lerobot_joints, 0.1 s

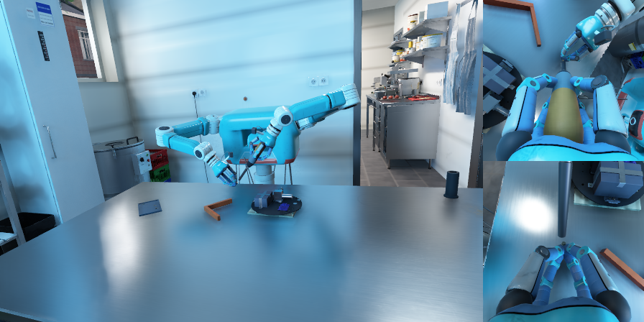R joints 80 52 -81 111 -82 39 -71, 427 -29 61, 0 66 -75, 75 -50 -44, 0, tips 0 -4 123, 5 0 123, 0 6 124, -7 0 124. L joints 105 68 -90 116 -55 43 -32, 422 87 191, 2 -62 -78, 0 -78 62, 27, tips 0 22 122, 19 0 122, 0 -18 122, -19 0 122. Torso joints 328. Base. Camera 1597 447 483, -91 -33 -24, -32 94 -9
{"right_j1.pos": 80.0, "right_j2.pos": 51.6, "right_j3.pos": -80.6, "right_j4.pos": 110.5, "right_j5.pos": -81.8, "right_j6.pos": 38.6, "right_j7.pos": -70.7, "right_grip.pos": 0, "right_thumb_x.pos": 0.0, "right_thumb_y.pos": -4.3, "right_thumb_z.pos": 122.6, "right_index_x.pos": 4.8, "right_index_y.pos": 0.0, "right_index_z.pos": 122.9, "right_middle_x.pos": 0.0, "right_middle_y.pos": 6.4, "right_middle_z.pos": 123.5, "right_ring_x.pos": -6.6, "right_ring_y.pos": 0.0, "right_ring_z.pos": 123.7, "left_j1.pos": 105.3, "left_j2.pos": 67.6, "left_j3.pos": -90.4, "left_j4.pos": 116.4, "left_j5.pos": -55.0, "left_j6.pos": 43.3, "left_j7.pos": -31.9, "left_grip.pos": 21, "left_thumb_x.pos": 0.0, "left_thumb_y.pos": 21.9, "left_thumb_z.pos": 121.7, "left_index_x.pos": 19.5, "left_index_y.pos": 0.0, "left_index_z.pos": 121.8, "left_middle_x.pos": 0.0, "left_middle_y.pos": -18.2, "left_middle_z.pos": 121.9, "left_ring_x.pos": -18.8, "left_ring_y.pos": 0.0, "left_ring_z.pos": 122.3, "t1.pos": 327.8, "forward.pos": 0.0, "left.pos": 0.0, "turn_left.pos": 0.0}

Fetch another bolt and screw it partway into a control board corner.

{"right_j1.pos": 80.3, "right_j2.pos": 51.8, "right_j3.pos": -80.5, "right_j4.pos": 110.7, "right_j5.pos": -81.7, "right_j6.pos": 38.7, "right_j7.pos": -70.4, "right_grip.pos": 0, "right_thumb_x.pos": 0.0, "right_thumb_y.pos": 8.5, "right_thumb_z.pos": 114.6, "right_index_x.pos": -14.4, "right_index_y.pos": 0.0, "right_index_z.pos": 110.0, "right_middle_x.pos": 0.0, "right_middle_y.pos": -14.9, "right_middle_z.pos": 109.6, "right_ring_x.pos": 14.7, "right_ring_y.pos": 0.0, "right_ring_z.pos": 109.8, "left_j1.pos": 106.4, "left_j2.pos": 66.5, "left_j3.pos": -92.2, "left_j4.pos": 115.9, "left_j5.pos": -54.7, "left_j6.pos": 42.0, "left_j7.pos": -32.1, "left_grip.pos": 9, "left_thumb_x.pos": 1.0, "left_thumb_y.pos": -4.2, "left_thumb_z.pos": 105.7, "left_index_x.pos": -22.6, "left_index_y.pos": -7.0, "left_index_z.pos": 82.7, "left_middle_x.pos": 1.0, "left_middle_y.pos": 22.8, "left_middle_z.pos": 84.9, "left_ring_x.pos": 21.2, "left_ring_y.pos": -9.0, "left_ring_z.pos": 89.3, "t1.pos": 326.3, "forward.pos": -0.2, "left.pos": 0.0, "turn_left.pos": 0.0}
